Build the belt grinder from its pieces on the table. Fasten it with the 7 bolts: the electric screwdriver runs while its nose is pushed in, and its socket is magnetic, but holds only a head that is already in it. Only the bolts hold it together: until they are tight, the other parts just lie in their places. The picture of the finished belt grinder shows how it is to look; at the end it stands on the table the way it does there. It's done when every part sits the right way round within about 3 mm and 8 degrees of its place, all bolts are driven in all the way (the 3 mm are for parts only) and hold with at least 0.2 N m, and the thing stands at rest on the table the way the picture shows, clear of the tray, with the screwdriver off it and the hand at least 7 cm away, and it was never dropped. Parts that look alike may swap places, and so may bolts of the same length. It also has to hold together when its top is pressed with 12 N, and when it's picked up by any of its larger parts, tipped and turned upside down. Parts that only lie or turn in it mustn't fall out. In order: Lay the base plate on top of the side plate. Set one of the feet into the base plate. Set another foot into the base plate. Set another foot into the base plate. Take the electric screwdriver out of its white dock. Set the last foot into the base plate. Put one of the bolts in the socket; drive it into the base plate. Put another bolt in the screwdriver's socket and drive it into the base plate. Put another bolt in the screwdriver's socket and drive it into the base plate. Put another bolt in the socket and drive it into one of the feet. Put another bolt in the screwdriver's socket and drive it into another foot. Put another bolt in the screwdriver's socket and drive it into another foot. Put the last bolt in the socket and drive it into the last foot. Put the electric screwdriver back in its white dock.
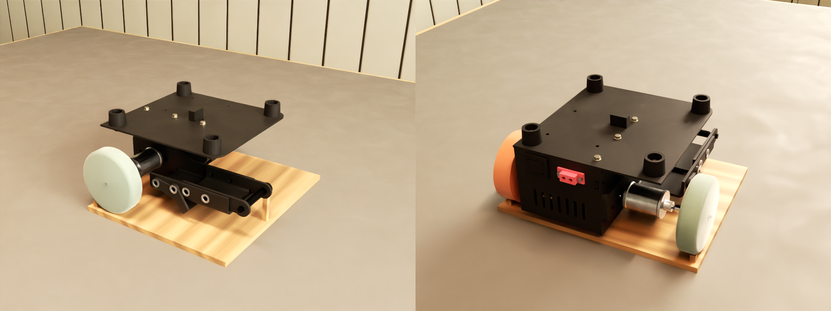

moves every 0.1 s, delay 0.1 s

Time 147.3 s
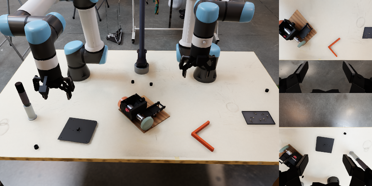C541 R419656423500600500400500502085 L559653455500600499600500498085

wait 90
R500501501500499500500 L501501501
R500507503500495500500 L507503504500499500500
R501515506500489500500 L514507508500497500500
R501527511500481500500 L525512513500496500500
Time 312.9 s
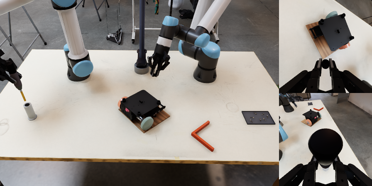C541 R354668472575563479473500404033 L519691513472586457409462485019

L486501489474509495500
L486501489474508494500
L486504489474507493500
L487507489474506492500
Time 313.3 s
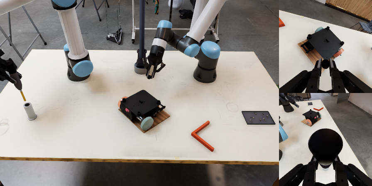C541 R354668472575563479472500404033 L512691508471567431405470510019

L486511489474506491500
L486514490474505491500
L488516491477503492500
L491516492480502493500
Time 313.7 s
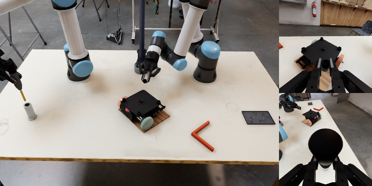C541 R354668472575563479472500404033 L506695504472542414404490526019

L494516495486501495500
L497516497493500498500
L499513498497500499500
L500508499
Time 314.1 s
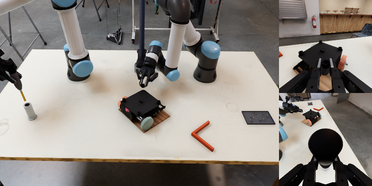C541 R354668472575562479472500404033 L504701502473529408404499528019

L500504500
L500502500
hold
hold
hold
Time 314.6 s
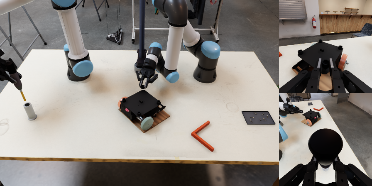C541 R354668472575562479472500404033 L504703502473528408404500528019

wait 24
L500502500
L500505500
L500508499
L501510499
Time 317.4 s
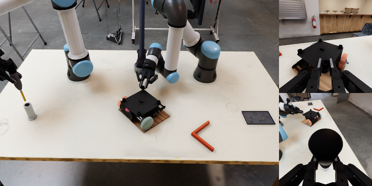C541 R354668472575562479472500404033 L504704502473528408404500528019

L501508499
L500506500
L500504500
L500502500
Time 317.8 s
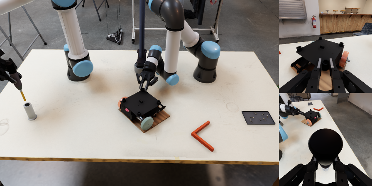C541 R354668472575562479472500404033 L504707502473528408404500528019

hold
L500500500500500500515
L500500500500500500508
hold
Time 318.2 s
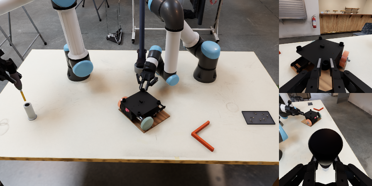C541 R354668472575562479472500404033 L504708502473528408404500528032

hold
hold
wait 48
L500498500
L501494502
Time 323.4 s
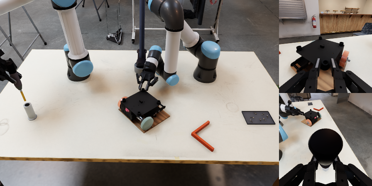C541 R354668472575562479472500404033 L504708502473528408404500528027

L504488502501500501500
L509481500503499502500
L516477494507499504500
L524476486512498506500
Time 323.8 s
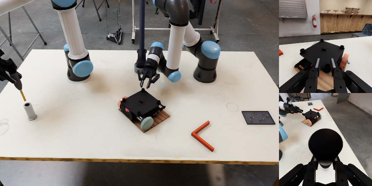C541 R354668472575562479472500404033 L507701502473530409404497527027

L531476481515497508500
L535476478516496508500
L538479477517495508500
L540484478518495508500
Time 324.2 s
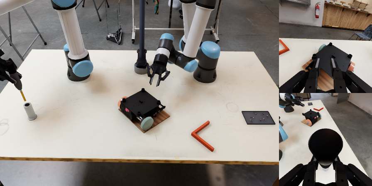C541 R354668472575562479472500404033 L521691493473546415404481520027

L542490480518494508482
L543496480517493507500
L544499481517493507500
L546499482517492507500
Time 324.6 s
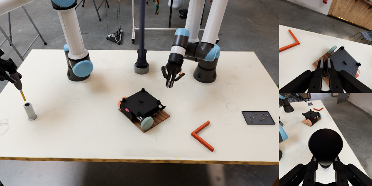C541 R354668472575562479472500404033 L539688483473563427406466505008

L548499483516492506500
L548499485516492505500
L548500487516491504500
L549500488515491504500
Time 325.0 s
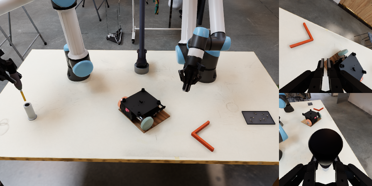C541 R354668472575562479472500404033 L560688476475576441411458484008

L549501489515491503500
L549501490515491503500
L549501491515491503500
L549501494514491502500
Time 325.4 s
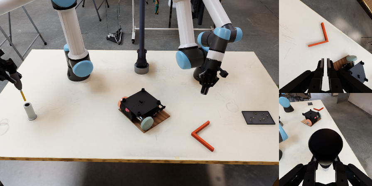C541 R354668472575562479472500404033 L582688471476586455417458464008

L551501496514491501500
L550501497514491501500
L550502498514490500500
L549503499514490500500
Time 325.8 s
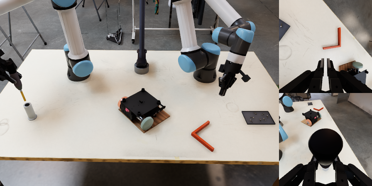C541 R354668472575562479472500404033 L604688469478593471424465445008

L546509499513491500500
L545517501513492499500
L543524503512492498500
L540528503511492498500
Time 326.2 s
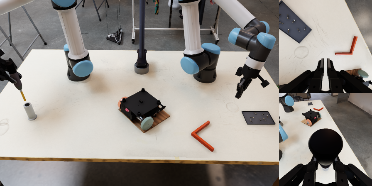C541 R354668472575562479472500404033 L624693470481597486433476430008

L540532504511492498500
L541532505510493498500
L539531505509493498500
L537530505509493497500
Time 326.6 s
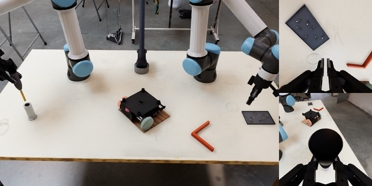C541 R354668472575562479472500404033 L642706472482598499442489420008

L531525505508494497500
L522518503506496497500
L512511501
L505505500
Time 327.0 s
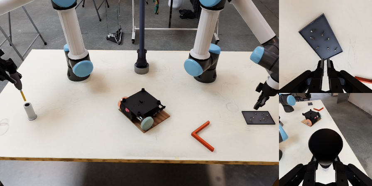C541 R354668472575562479472500404033 L654716474484598508448499415008

L501501500500500499500
hold
hold
hold
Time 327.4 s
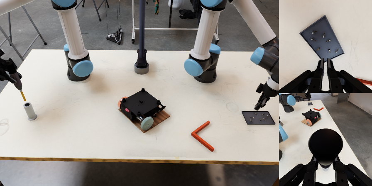C541 R354668472575562479472500404033 L654716474485599508448499415008

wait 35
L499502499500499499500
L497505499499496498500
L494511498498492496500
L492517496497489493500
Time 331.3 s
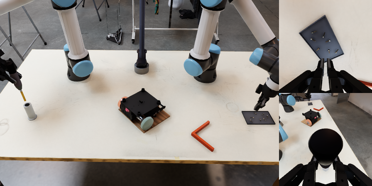C541 R354668472575562479472500404033 L654717473486599507450500413008

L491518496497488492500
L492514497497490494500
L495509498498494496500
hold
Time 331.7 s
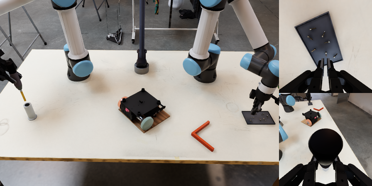C541 R354668472575562479473500404033 L650724472495600502465500406008

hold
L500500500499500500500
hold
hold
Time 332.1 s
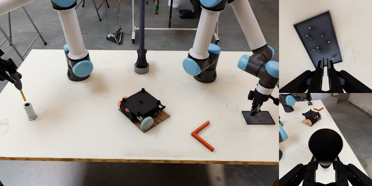C541 R354668472575562479472500404033 L650725472497600501467500406008

hold
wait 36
L502500501500496500500
L506500502500491500500
L512500503500485500500
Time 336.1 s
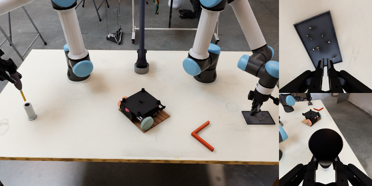C541 R354668472575562479472500404033 L650725472497600500469499405008

L517500504500479500500
L520499506500475500500
L521499506500474500500
L521500506500474500500
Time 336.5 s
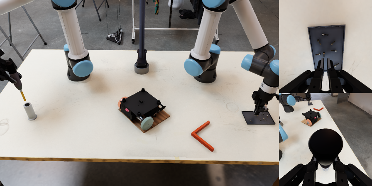C541 R354668472575562479472500404033 L657725474496600499499499400008

L520500505500476500500
L515500504500481500500
L509500503501488500500
L504500501501494499500
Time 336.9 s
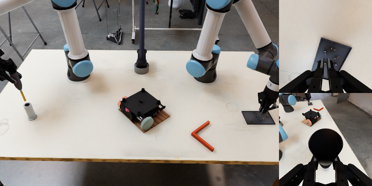C541 R354668472575562479472500404033 L665725476496600498533499406008

L502500500500498499500
hold
hold
hold
